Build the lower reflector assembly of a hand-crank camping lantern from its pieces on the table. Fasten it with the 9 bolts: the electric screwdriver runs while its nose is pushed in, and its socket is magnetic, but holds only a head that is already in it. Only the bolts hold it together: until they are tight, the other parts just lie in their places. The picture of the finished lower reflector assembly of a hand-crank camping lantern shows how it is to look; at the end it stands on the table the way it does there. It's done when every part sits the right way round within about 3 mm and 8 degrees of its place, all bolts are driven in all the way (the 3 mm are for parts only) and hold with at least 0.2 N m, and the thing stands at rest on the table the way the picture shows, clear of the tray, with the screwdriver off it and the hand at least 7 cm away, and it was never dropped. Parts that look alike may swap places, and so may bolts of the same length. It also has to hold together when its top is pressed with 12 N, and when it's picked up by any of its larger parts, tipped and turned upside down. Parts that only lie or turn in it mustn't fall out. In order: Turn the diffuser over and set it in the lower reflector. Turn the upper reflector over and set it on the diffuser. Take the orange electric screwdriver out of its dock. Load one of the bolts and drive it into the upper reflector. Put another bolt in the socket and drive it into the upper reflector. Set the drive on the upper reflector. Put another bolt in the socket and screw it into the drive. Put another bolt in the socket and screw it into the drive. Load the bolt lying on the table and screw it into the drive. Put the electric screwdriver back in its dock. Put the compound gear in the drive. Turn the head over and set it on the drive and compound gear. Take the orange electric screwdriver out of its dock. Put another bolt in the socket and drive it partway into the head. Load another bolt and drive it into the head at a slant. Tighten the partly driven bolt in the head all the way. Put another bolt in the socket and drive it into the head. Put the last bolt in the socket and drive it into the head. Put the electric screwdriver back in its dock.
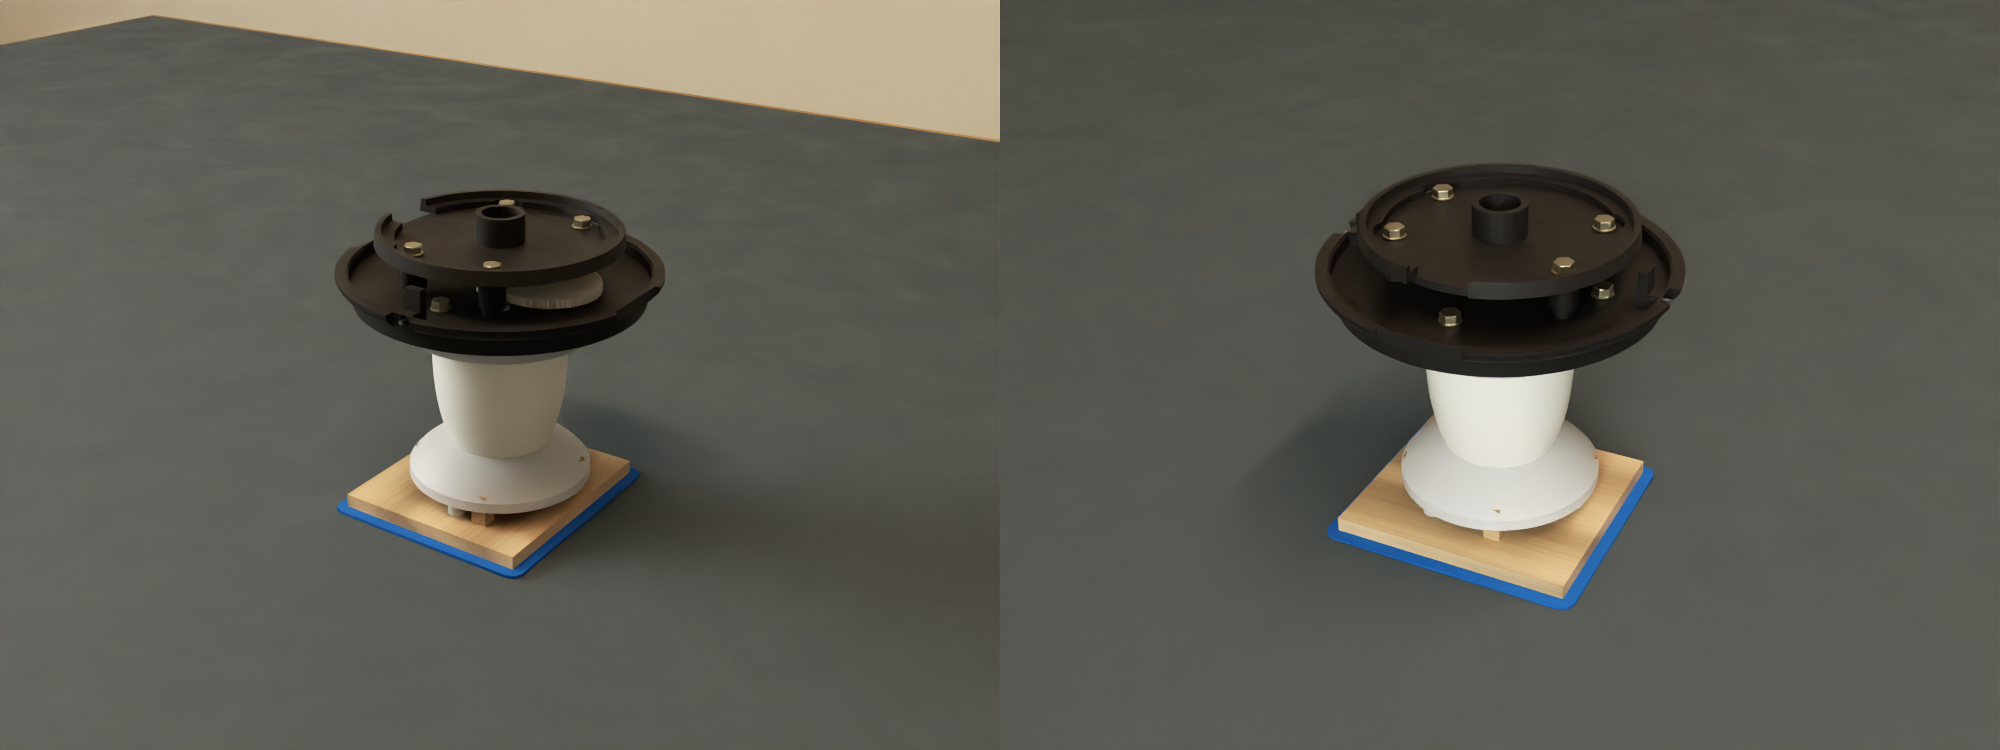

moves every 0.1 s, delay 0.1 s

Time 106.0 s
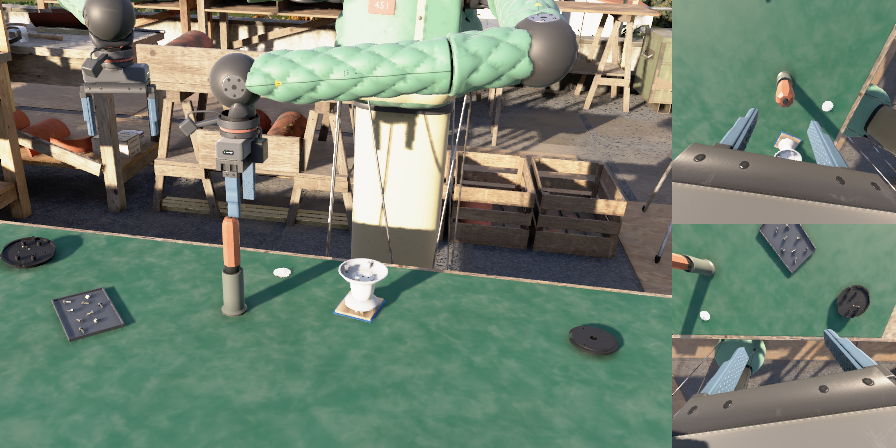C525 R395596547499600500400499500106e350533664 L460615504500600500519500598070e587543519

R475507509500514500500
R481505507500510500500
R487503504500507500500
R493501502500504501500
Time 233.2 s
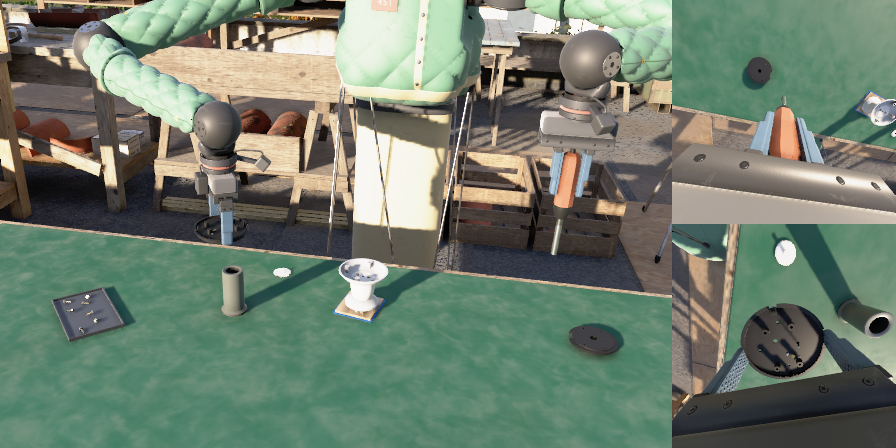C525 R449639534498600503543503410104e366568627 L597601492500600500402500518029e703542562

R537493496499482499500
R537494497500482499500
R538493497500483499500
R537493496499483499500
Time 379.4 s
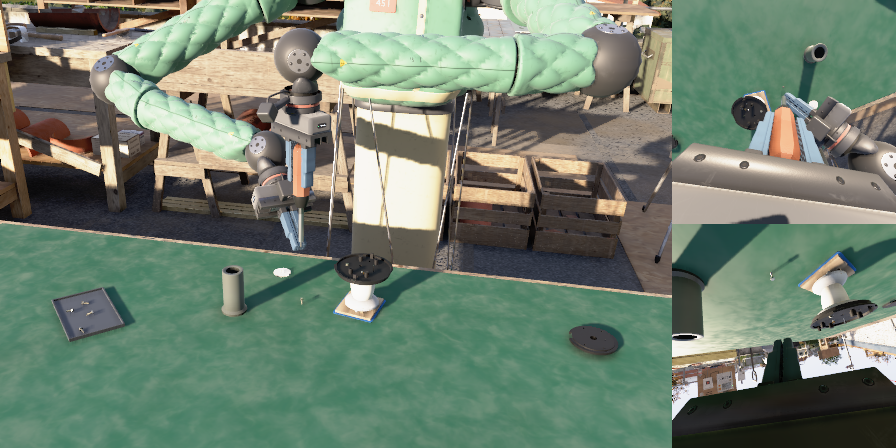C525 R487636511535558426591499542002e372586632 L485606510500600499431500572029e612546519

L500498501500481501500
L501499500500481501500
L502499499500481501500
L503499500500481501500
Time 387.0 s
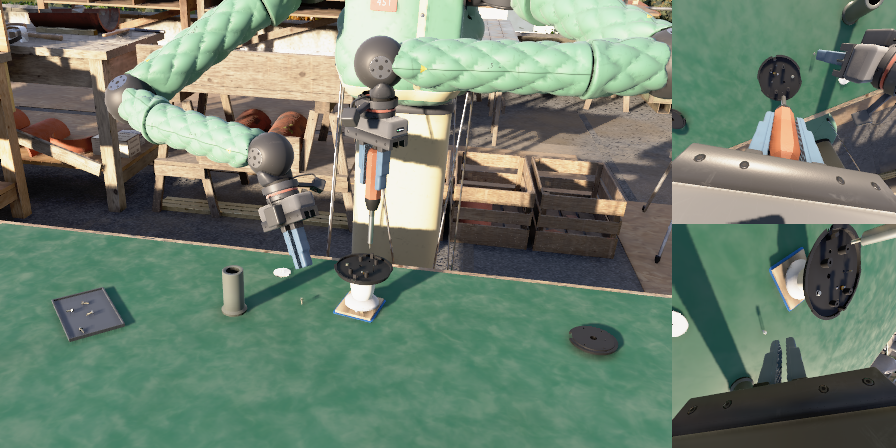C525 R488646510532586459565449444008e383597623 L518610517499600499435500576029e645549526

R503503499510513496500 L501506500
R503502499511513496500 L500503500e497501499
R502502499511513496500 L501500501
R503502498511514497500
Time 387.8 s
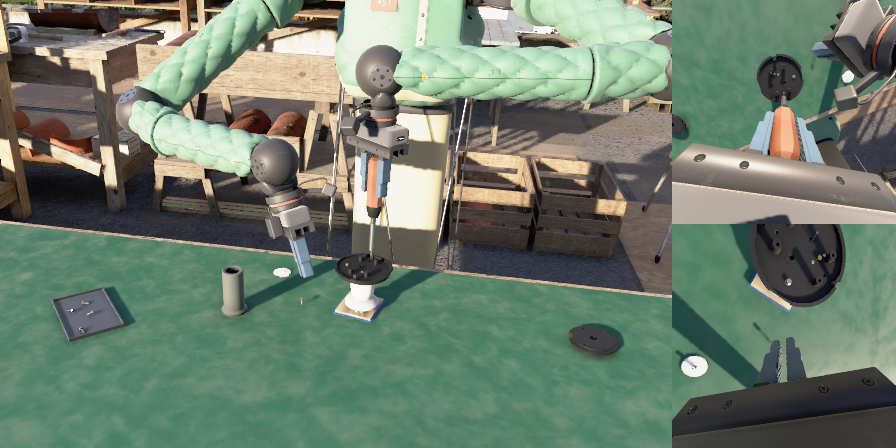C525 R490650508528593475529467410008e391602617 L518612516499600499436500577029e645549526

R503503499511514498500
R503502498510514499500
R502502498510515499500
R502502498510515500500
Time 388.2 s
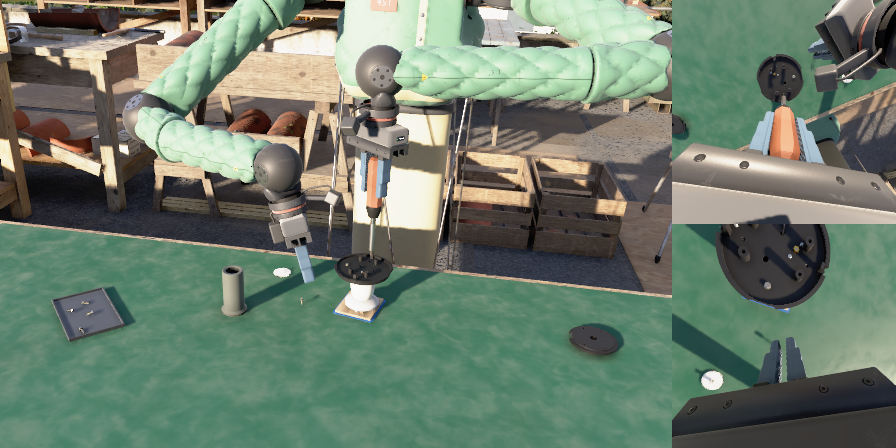C525 R490652507527595484507482402008e395605613 L518612516499600499436500577029e645549526

R503502499510514500500
R503503499509513500500
R502506499507512500500
R502508500505509501500
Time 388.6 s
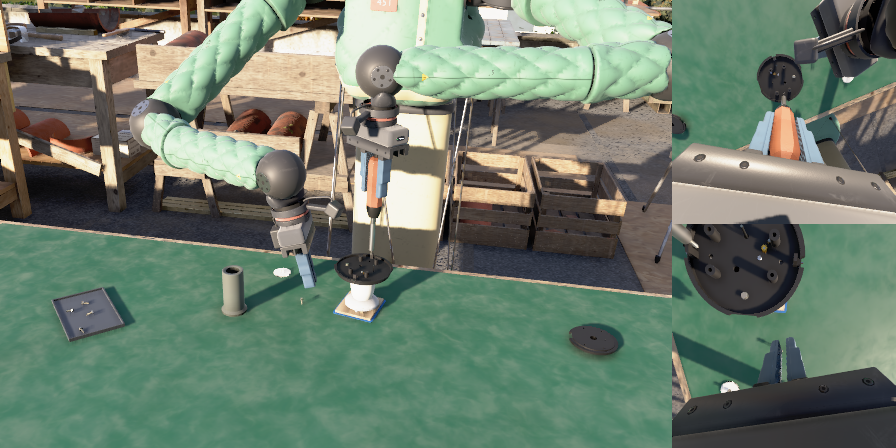C525 R491654507525597492487495401008e399607610 L519612516499600499436500577029e645549526

R501511500504506500500
R501511500502503500500
R501509500
R501505501
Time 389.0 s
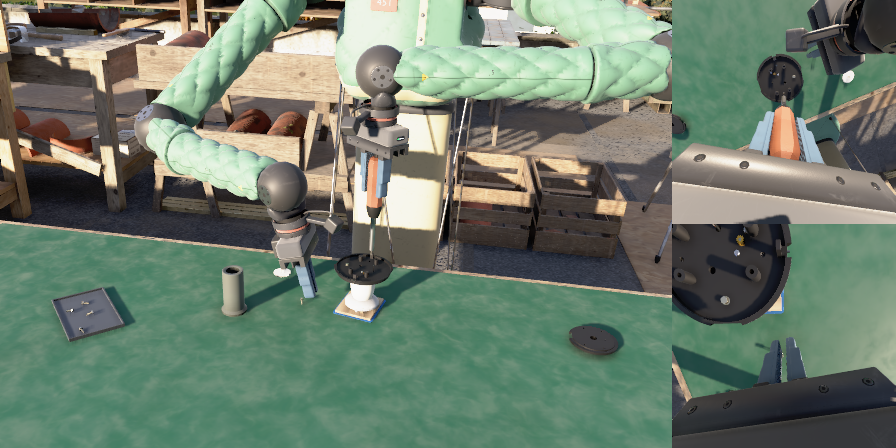C525 R491660506524597495481499402008e402609610 L519612516499600499436500577029e645549526

hold
hold
hold
hold
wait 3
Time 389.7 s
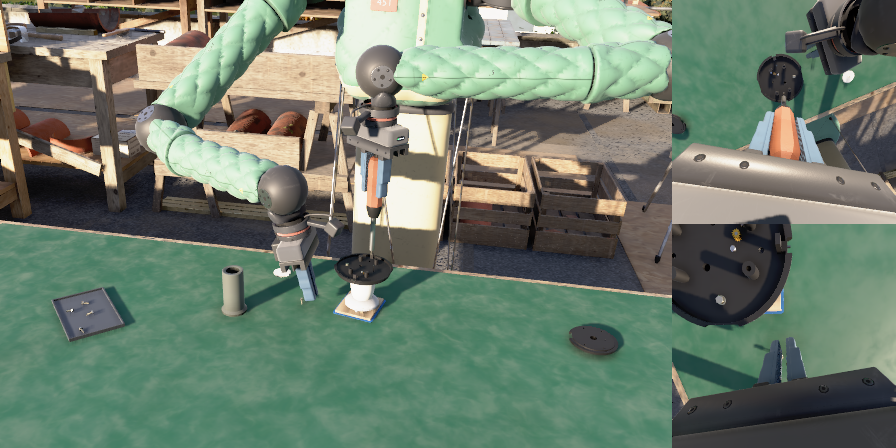C525 R491660506524597494481499402008e402609610 L519612516499600499436500577029e645549526

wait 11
L500499501
L499502499
L498504498
L499504499
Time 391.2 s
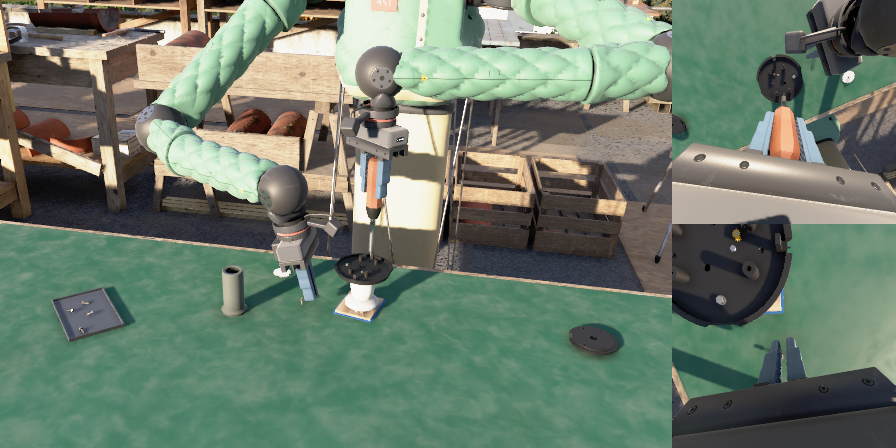C525 R491660506524597494481499402008e402609610 L518614516499600499436500577029e644550526

L501503501
L501501501
L501500501
L500500502
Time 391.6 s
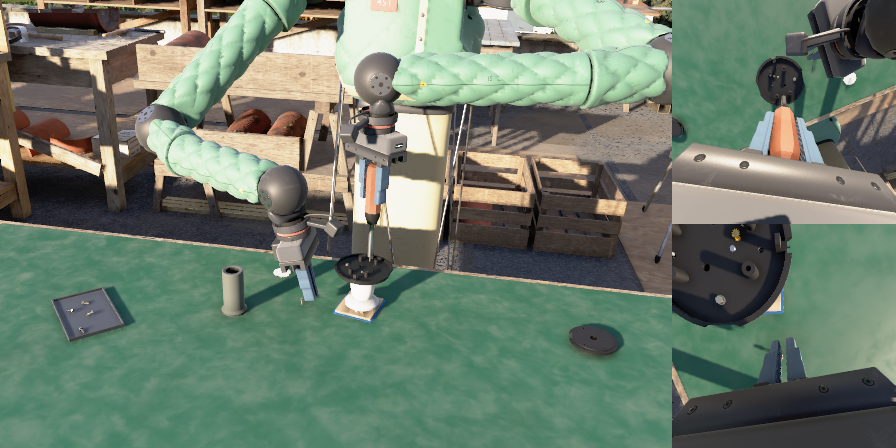C525 R491660506524597494481499402008e402609610 L518615515499600499436500577029e644551526

hold
L501501502
hold
L501499501
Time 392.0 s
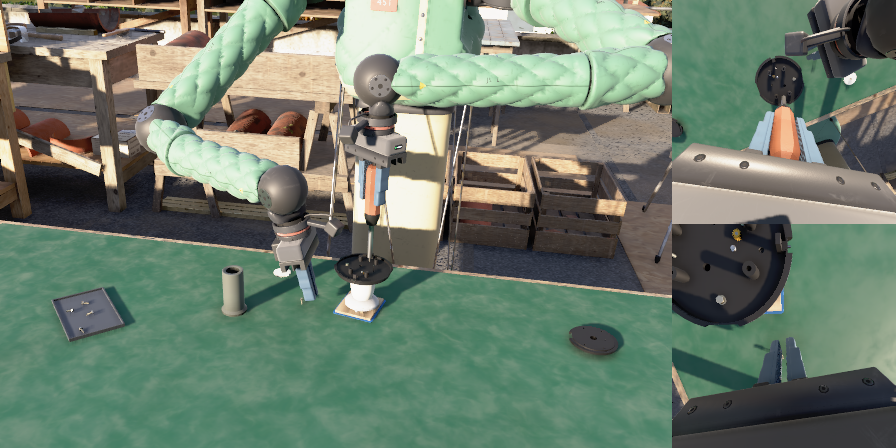C525 R491660506524597494481499402008e402609610 L518616516499600499436500577029e645551526

hold
hold
hold
L501498501
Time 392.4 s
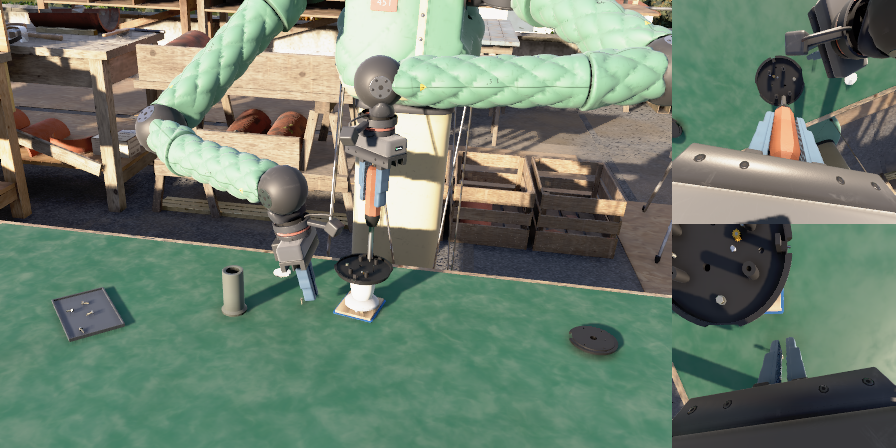C525 R491660506524597494481499402008e402609610 L518617516499600499436500577029e645551526

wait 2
L501500501
L500503501
L500503501
L500504501
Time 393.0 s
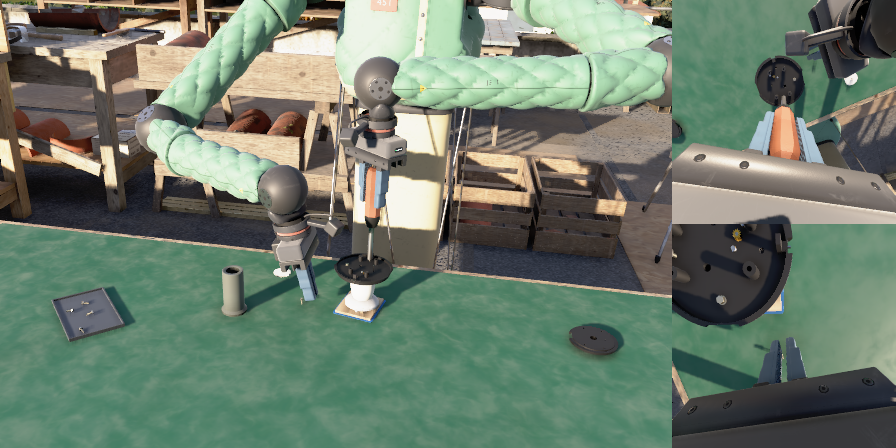C525 R491660506524597494481499402008e402609610 L518617516499600499436500577029e644552526

L501505501
L501504501
L501504501
L501498501
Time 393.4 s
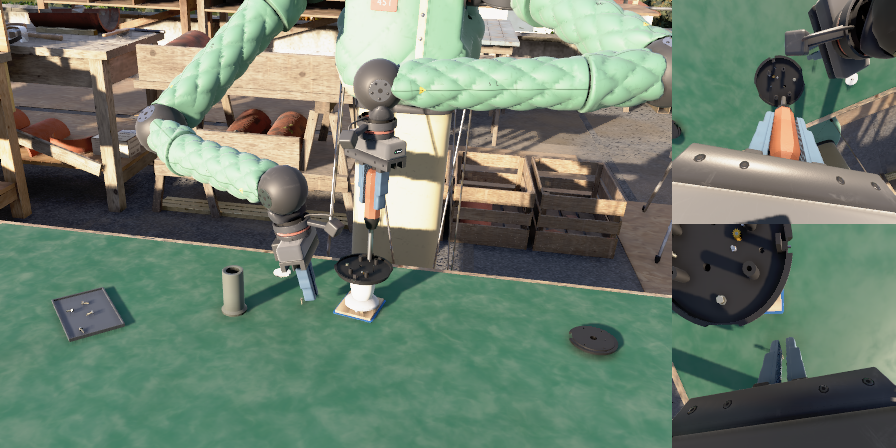C525 R491660506524597494481499402008e402609610 L518618515499600500436500577029e644552526

hold
hold
hold
hold
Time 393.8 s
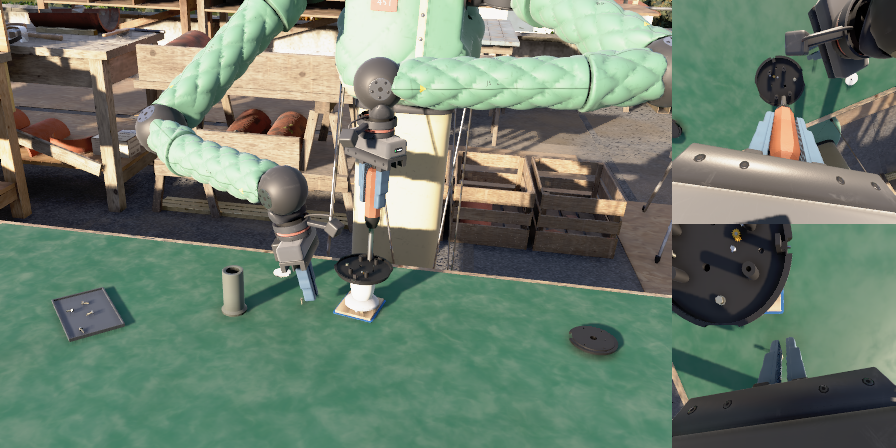C525 R491660506524597494481499402008e402609610 L518617516499600499436500577029e644552526

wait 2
L500499501
L500498501
hold
L501499501
hold
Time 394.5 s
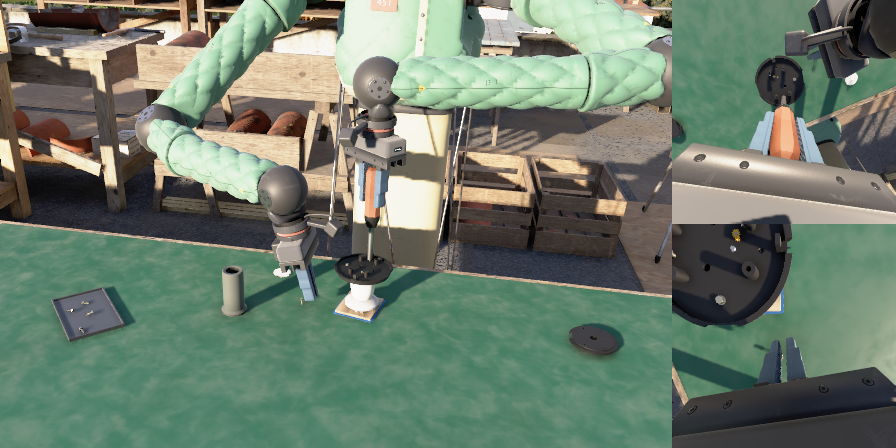C525 R491660506524597494481499402008e402609610 L518617515499600500436500577029e644552526

hold
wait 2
L500500501
hold
L501498501
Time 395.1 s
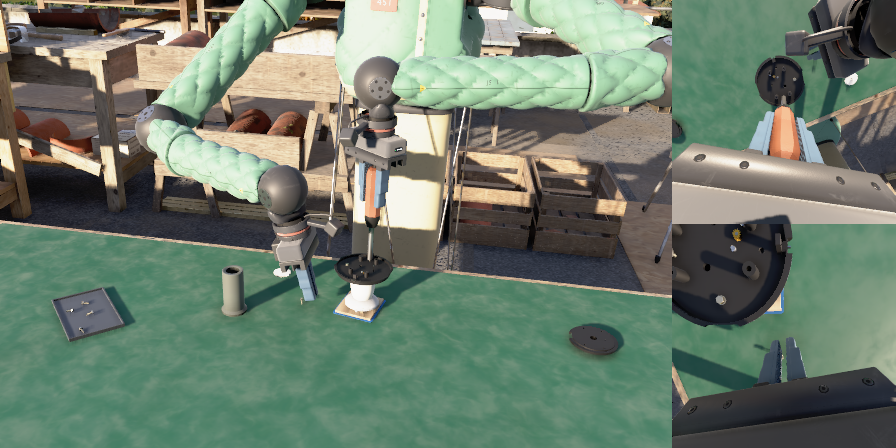C525 R491660506524597494481499402008e402609610 L518617516499600499436500577029e644552526

L501497501
L501496501
hold
hold
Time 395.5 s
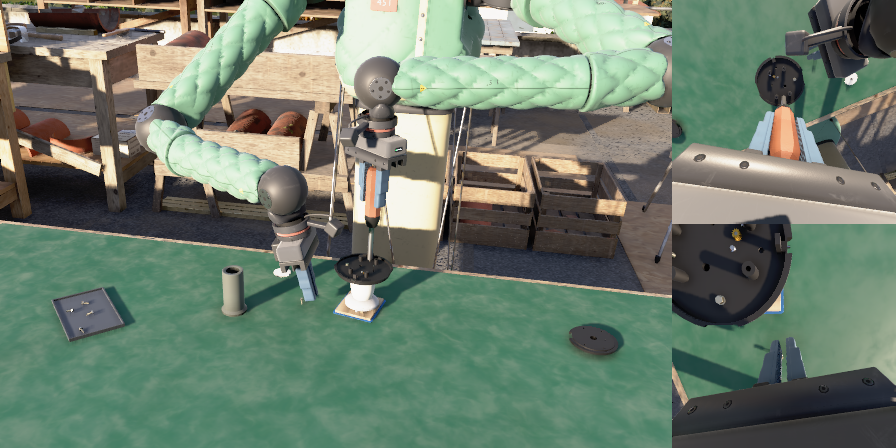C525 R491660506524597494481499402008e402609610 L518617515499600500436500577029e645552526

hold
hold
hold
L501498501
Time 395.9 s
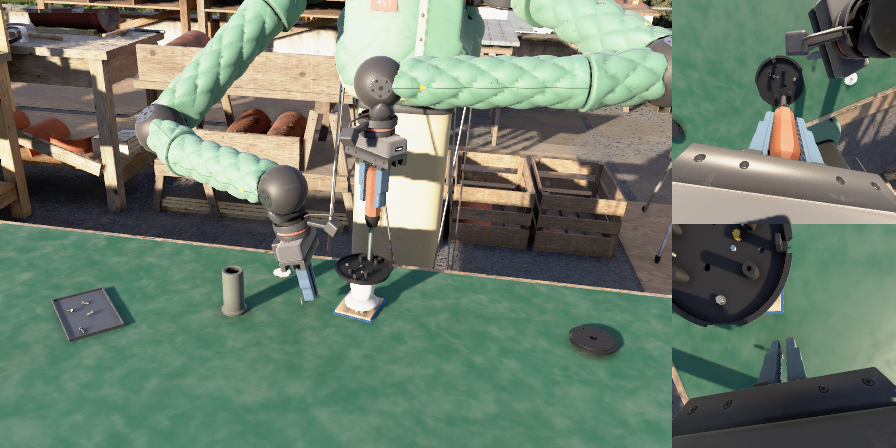C525 R491660506524597494481499402008e402609610 L518617515499600499436500577029e645552526

L502499501
L502500501
L501500500
L499500499
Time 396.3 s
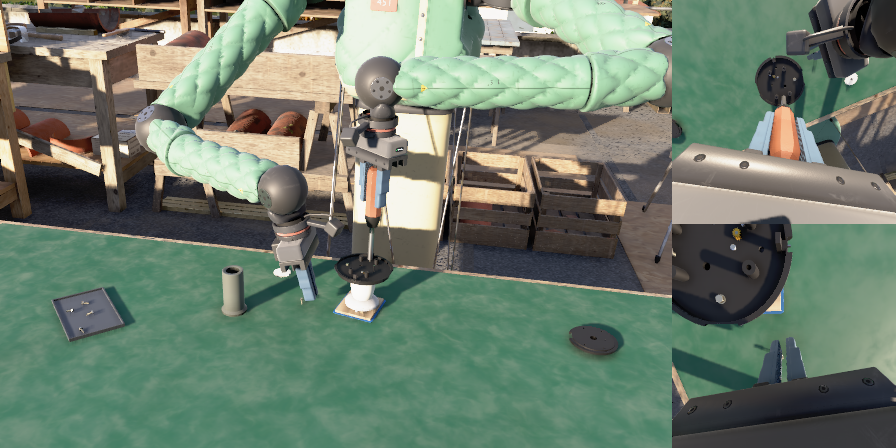C525 R491660506524597494481499402008e402609610 L518617515498600499436499577029e645552526

L498500500
L498500502
L500500503
L502500503
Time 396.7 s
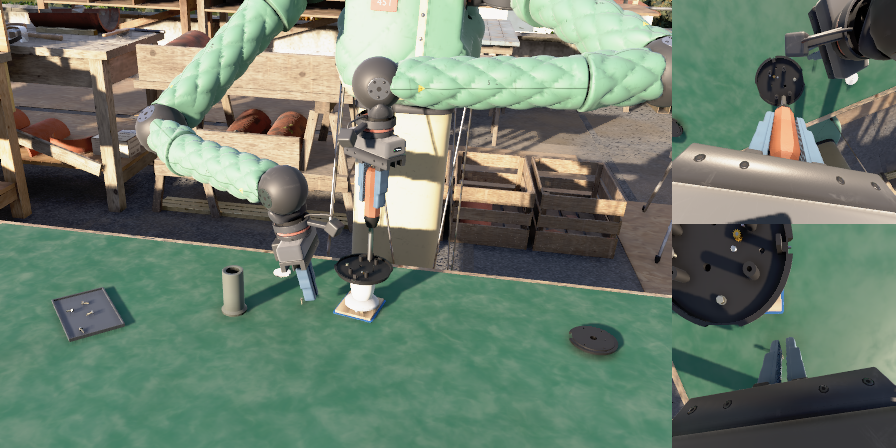C525 R491660506524597494481499402008e402609610 L518617515500600499436501577029e644552526

L503500502
L503500501
L502500500
L500500499
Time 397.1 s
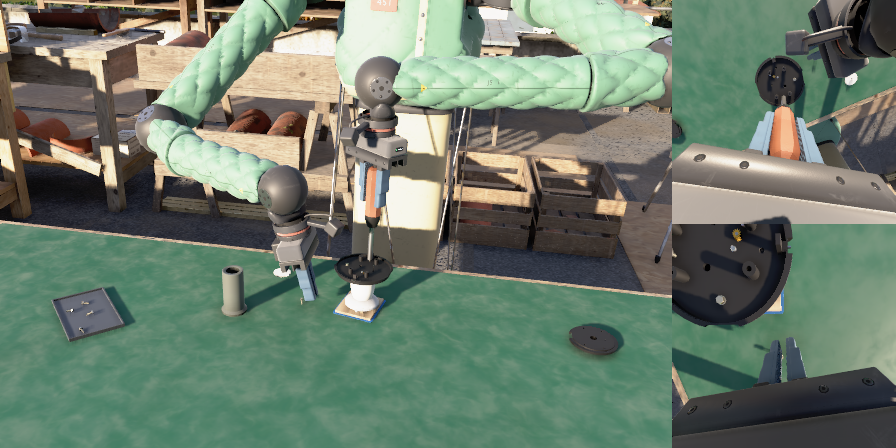C525 R491660506524597494481499402008e402609610 L518617516498600499436499577029e645552526

L499500500
L499500501
L500500503
hold
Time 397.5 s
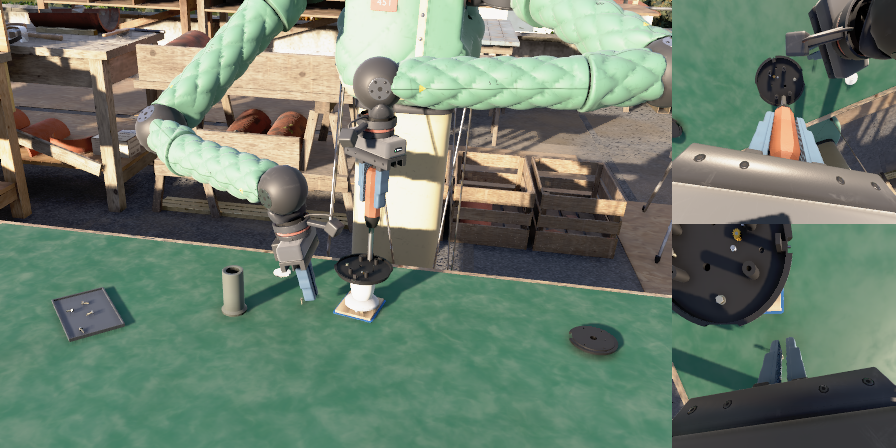C525 R491660506524597494481499402008e402609610 L518617515500600500436500577029e644552526

L502500502
hold
L502500501
L501500500
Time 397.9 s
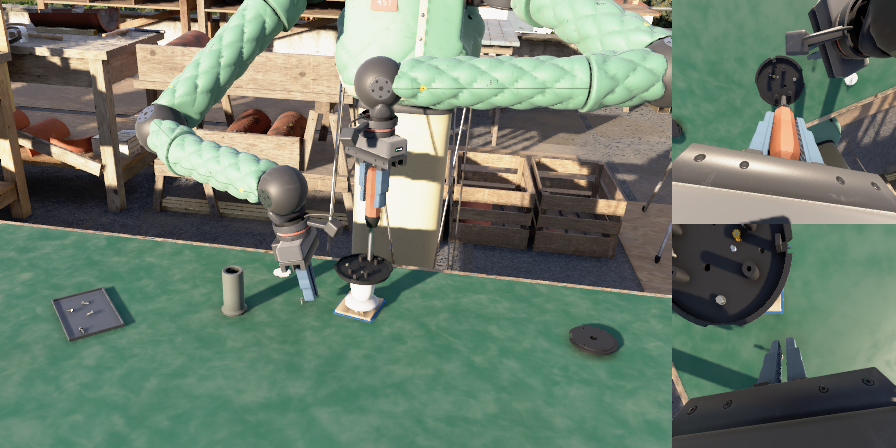C525 R491660506524597494481499402008e402609610 L518617516499600499436500577029e645552526

L500500500
hold
L500500502
hold
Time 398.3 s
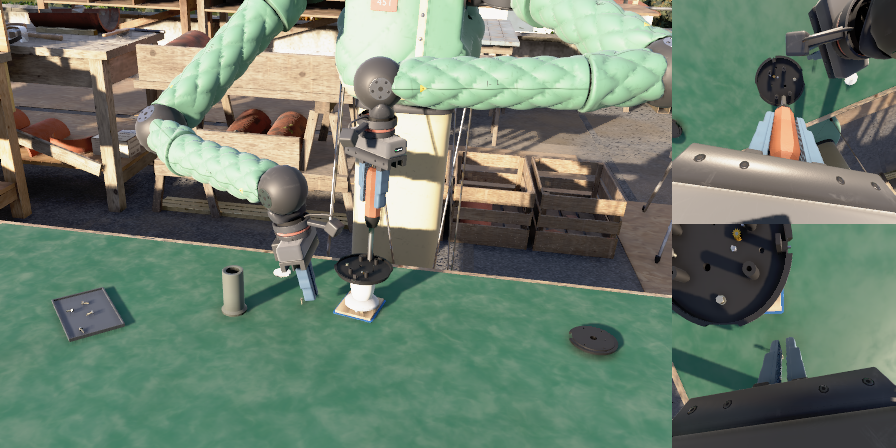C525 R491660506524597494481499402008e402609610 L518617515499600500436500577029e644552526

L501501502
hold
L501500501
hold
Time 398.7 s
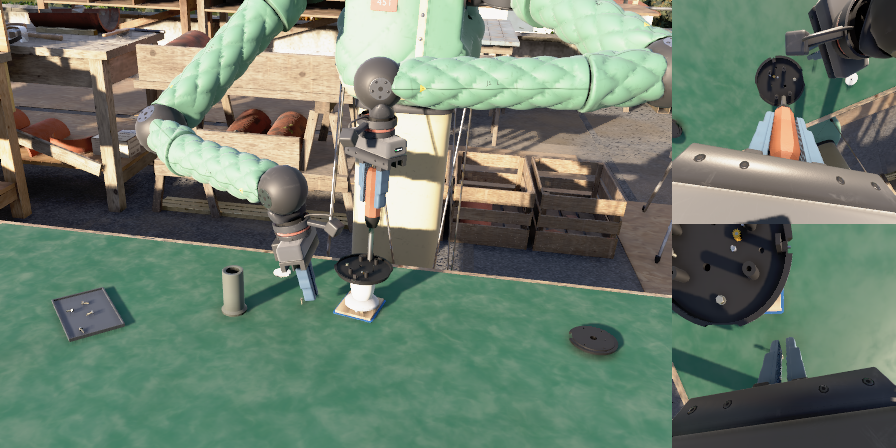C525 R491660506524597494481499402008e402609610 L518617516499600499436500577029e644552526

hold
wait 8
L500501501
L500502501
L501503501
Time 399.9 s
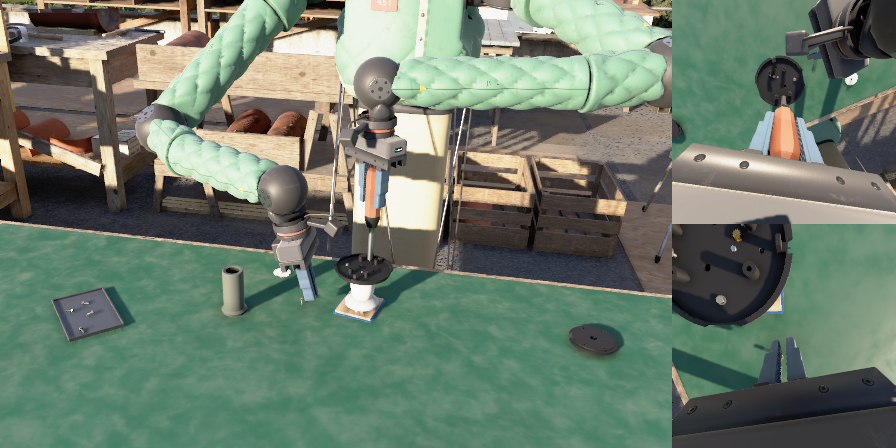C525 R491660506524597494481499402008e402609610 L518617515499600500436500577029e644552526

L501503501
hold
hold
L501503501
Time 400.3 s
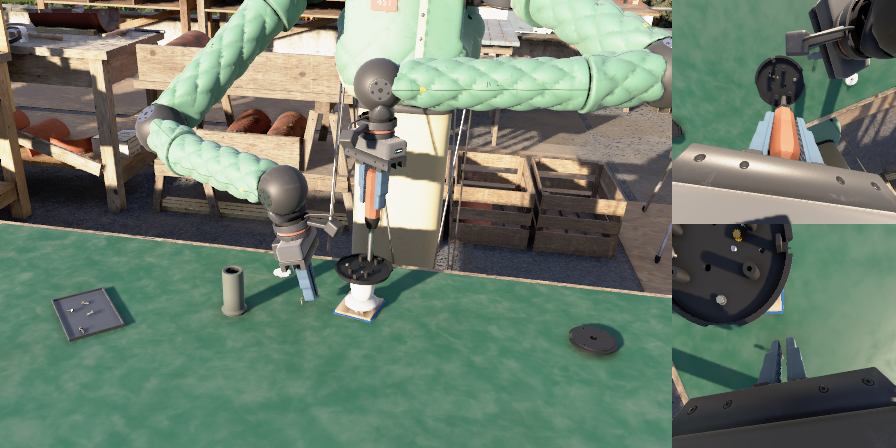C525 R491660506524597494481499402008e402609610 L518618515499600500436500577029e644552526

hold
hold
hold
hold
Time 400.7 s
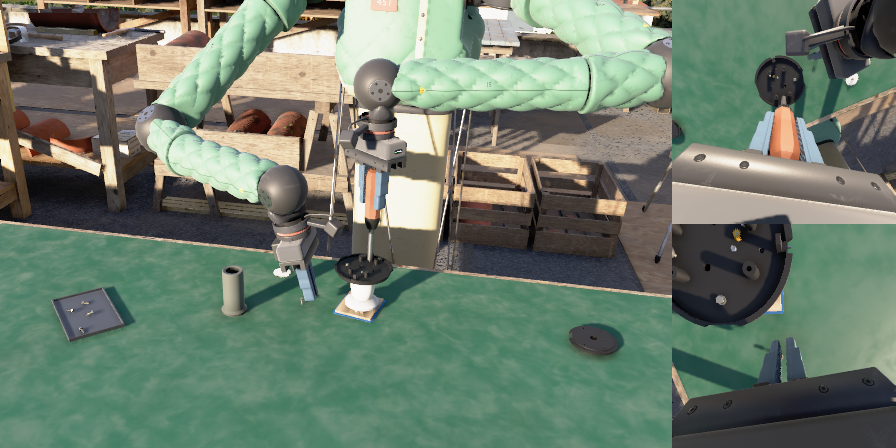C525 R491660506524597494481499402008e402609610 L518618515499600500436500577029e644553526

hold
hold
hold
hold
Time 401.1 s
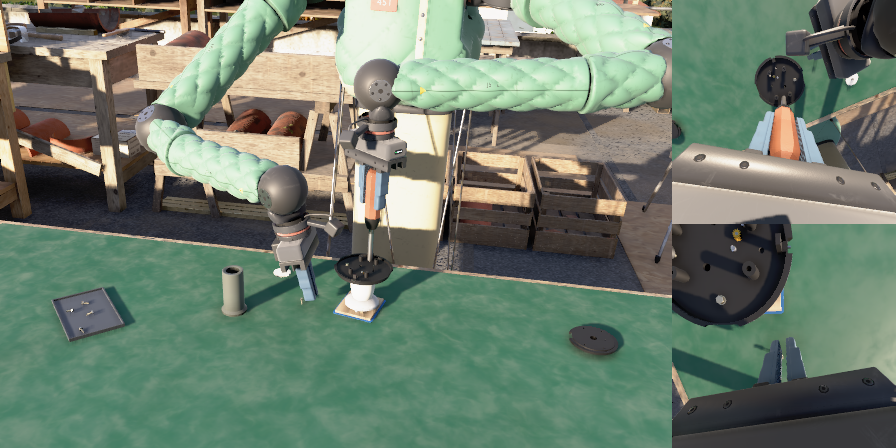C525 R491660506524597494481499402008e402609610 L518618515499600500436500577029e644553526

hold
hold
hold
L501502501
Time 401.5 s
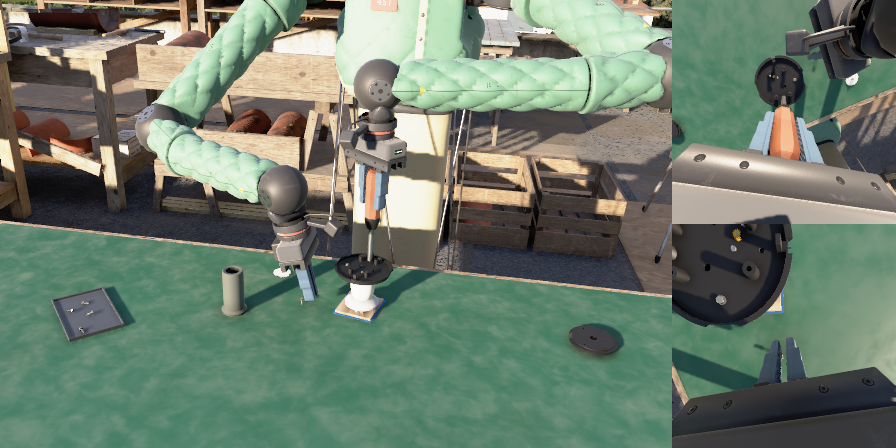C525 R491660506524597494481499402008e402609610 L518618515499600500436500577029e644553526

hold
hold
hold
hold
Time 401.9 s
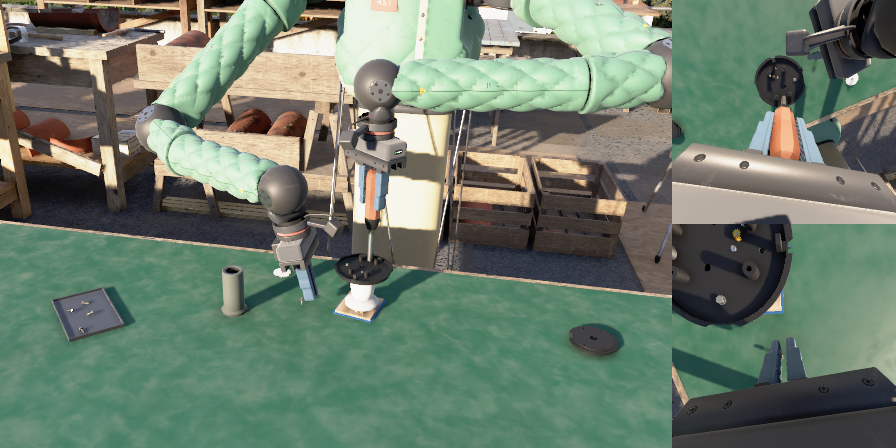C525 R491660506524597494481499402008e402609610 L518618515499600500436500577029e644553526

L501502502
hold
hold
hold
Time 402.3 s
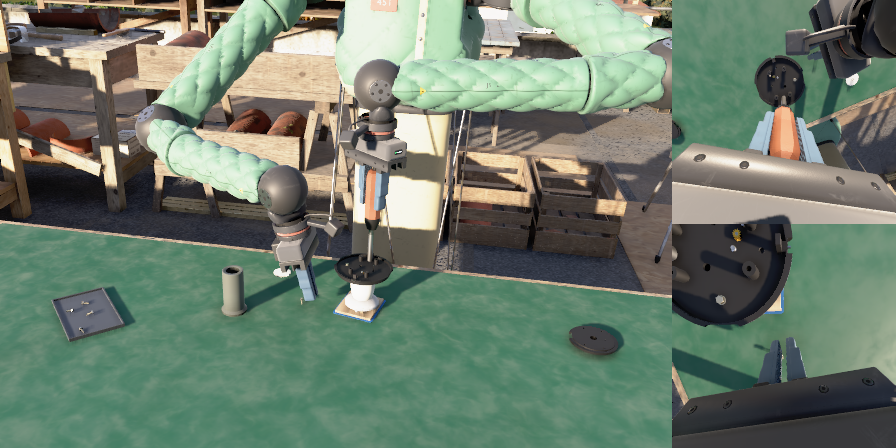C525 R491660506524597494481499402008e402609610 L518618515499600499436500577029e644553526

hold
L501502501
hold
L500502502
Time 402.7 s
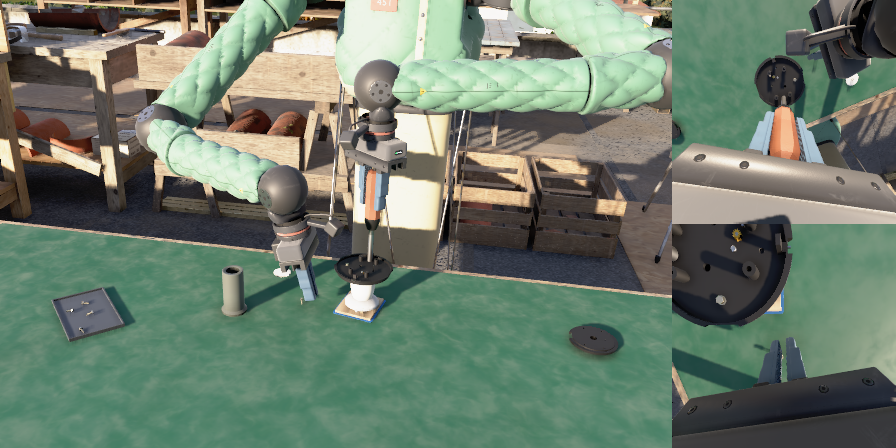C525 R491660506524597494481499402008e402609610 L518618515499600500436500577029e644553526

hold
L500502501
hold
L501502501
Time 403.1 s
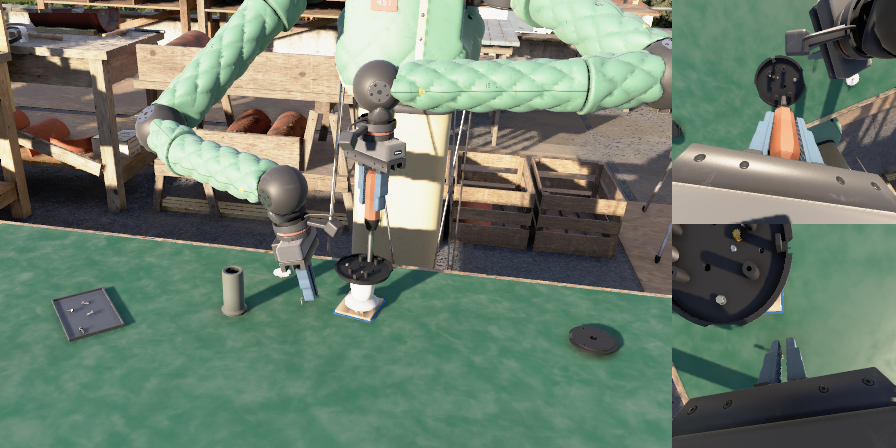C525 R491660506524597494481499402008e402609610 L518619515500600500436500577029e644553526

hold
hold
hold
hold
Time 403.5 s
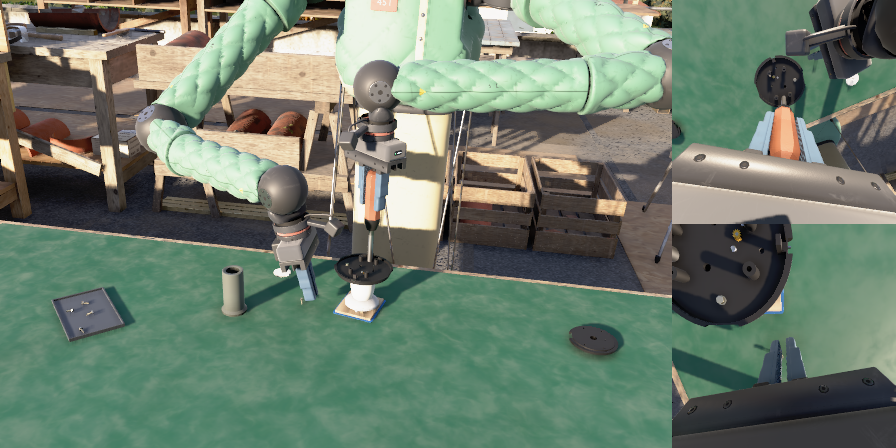C525 R491660506524597494481499402008e402609610 L518619515499600500436500577029e644553526

L501502502
L501501502
L501499502
L501498501
L501498501
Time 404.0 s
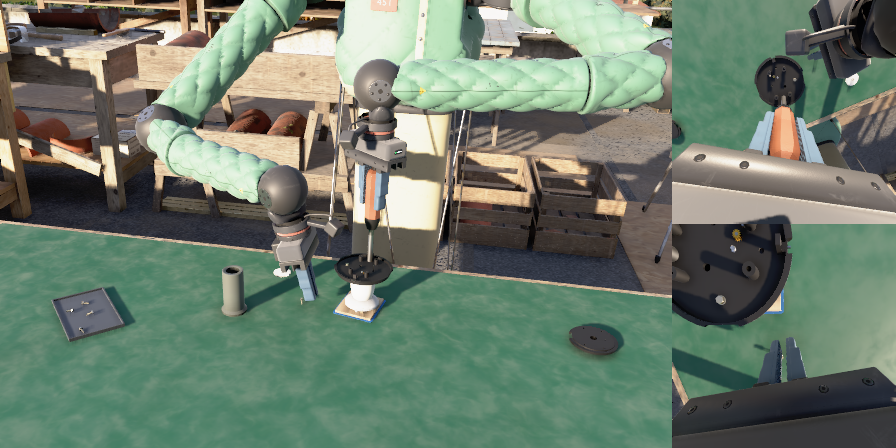C525 R491660506524597494481499402008e402609610 L518618515499600499436500577029e644553526

hold
hold
hold
hold
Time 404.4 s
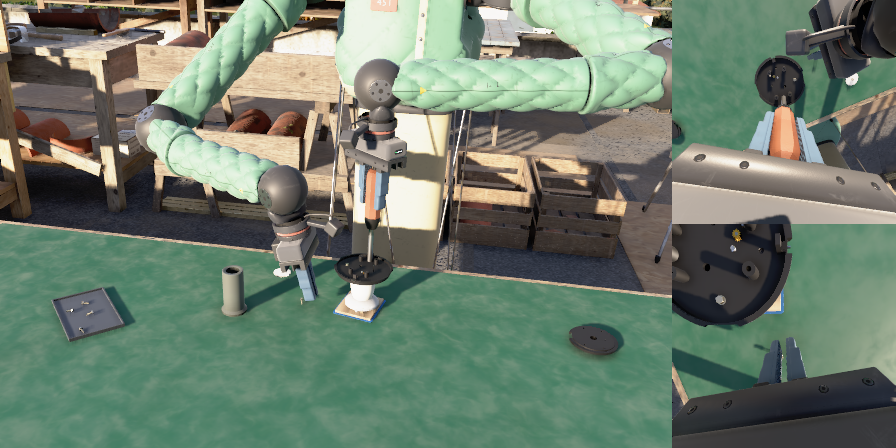C525 R491660506524597494481499402008e402609610 L518618515499600499436500577029e645553526

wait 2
L501499500501500500500
L501499499502500500500
L500499496505501499500
L500499493508501499500
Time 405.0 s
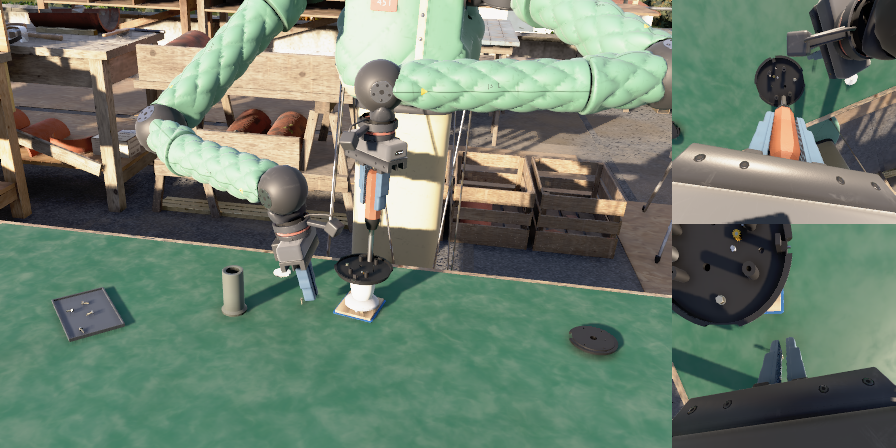C525 R491660506524597494481499402008e402609610 L518618514499600504436497577029e644553526

L500500490511500498500
L499500488514500498500e485504496
L499501487514500498500
L499502487515500498500
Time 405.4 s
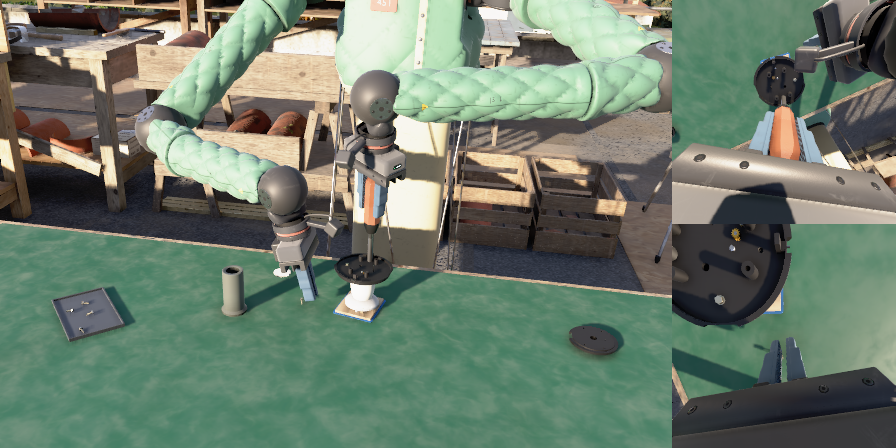C525 R491660506524597494481499402008e402609610 L517619509502597524436483575029e640554525

L499502487515500498500
L499503488514500498500
L499502491512500499500
L500501493510500499500
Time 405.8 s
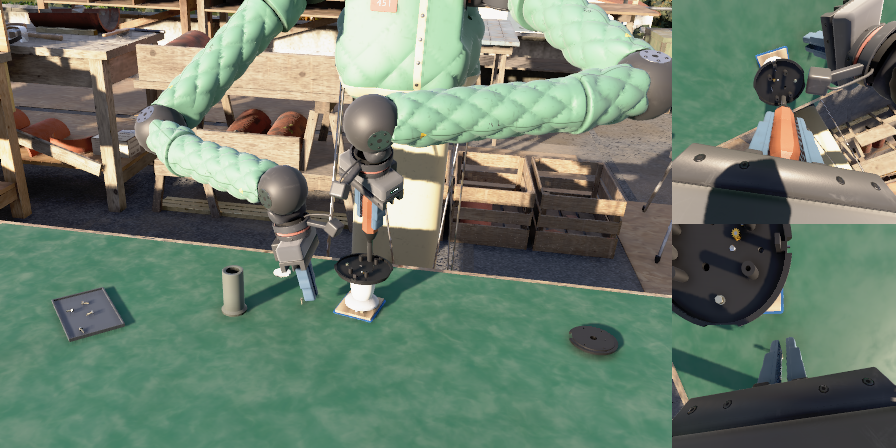C525 R491660506524597494481499402008e402609610 L516621504505590544435469570029e633558524

L500497495506500499500
L501492496
L501489497
L501488498
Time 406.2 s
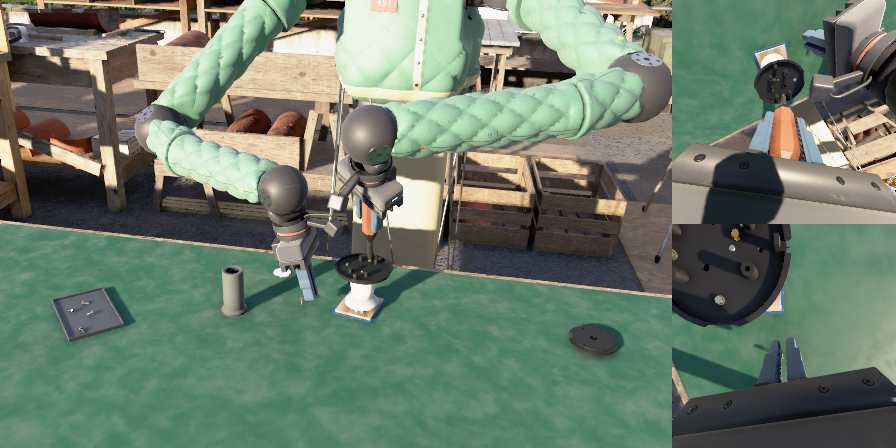C525 R491660506524597494481499402008e402609610 L516619502506587549435466568029e630558524

L500490499501500500500
L500492500e493497498
L500495500
L501496500
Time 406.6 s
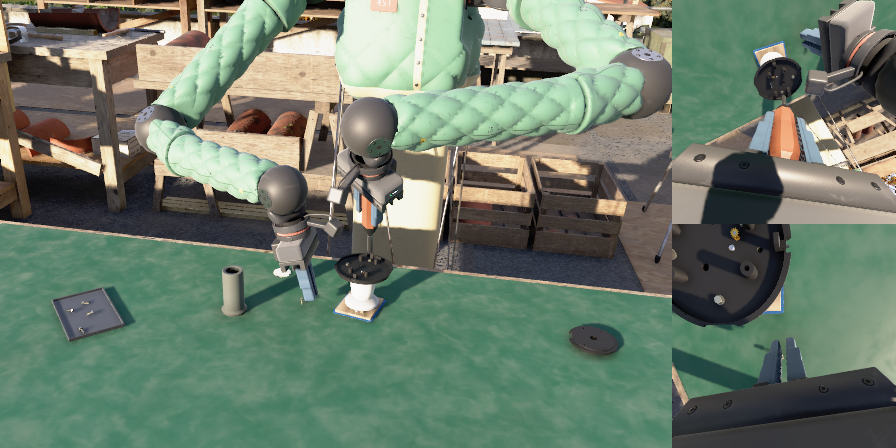C525 R491660506524597494481499402008e402609610 L516616501506587549435466568029e630556523

hold
hold
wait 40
R501500501
R500501501
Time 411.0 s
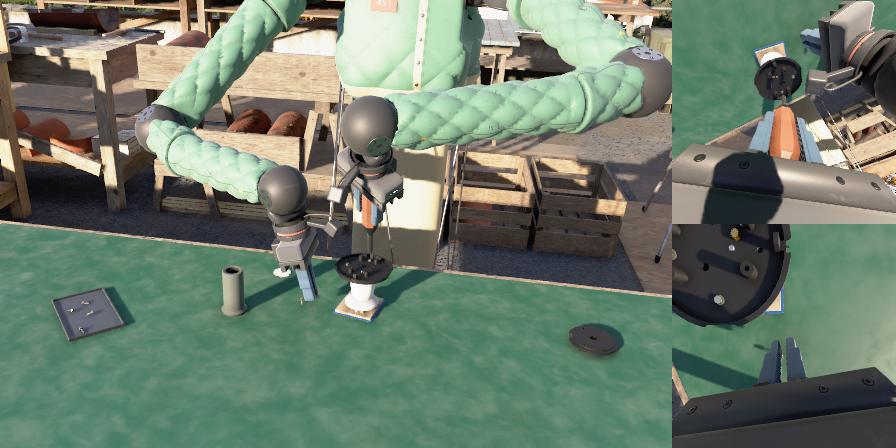C525 R491660506524597494481499402008e402609610 L516616501506587549435466568029e630556523

R499503501
R498504502
R497504502
R496503502
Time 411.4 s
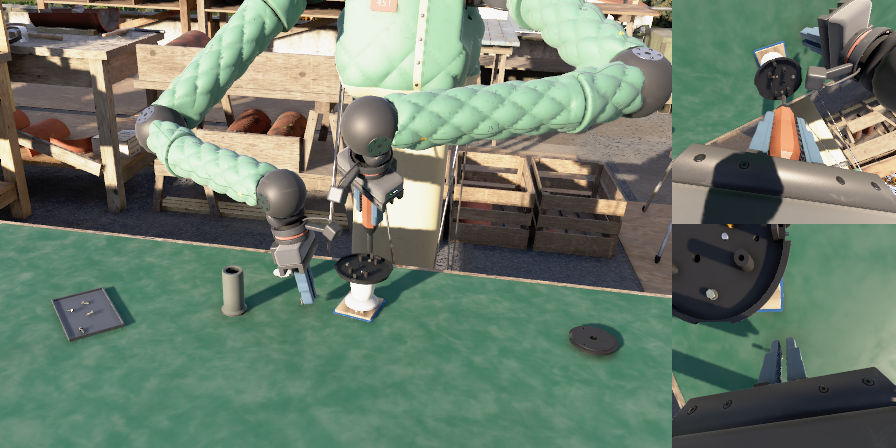C525 R490663507524597494481499402008e401610611 L516616501506587549435466568029e630556523

R496501502
R496499502
R497498503
R497497505
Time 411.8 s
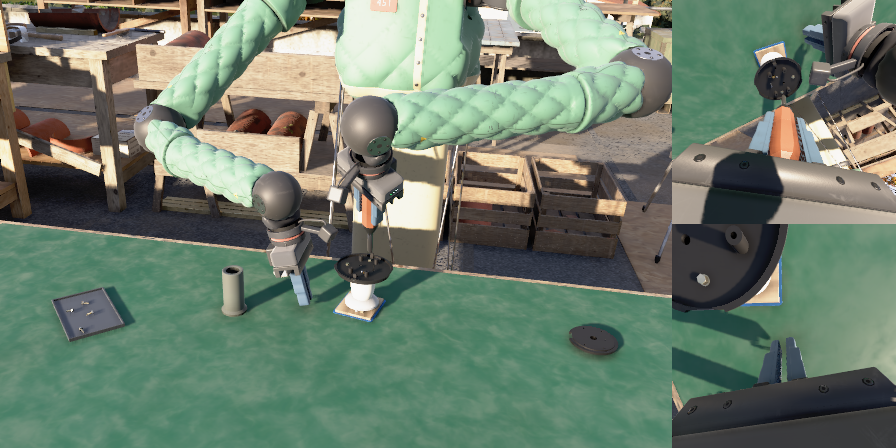C525 R488663507524597494481499402008e400610612 L516616501506587549435466568029e630556523

R498497505
R499497505
R500497504
R500498503
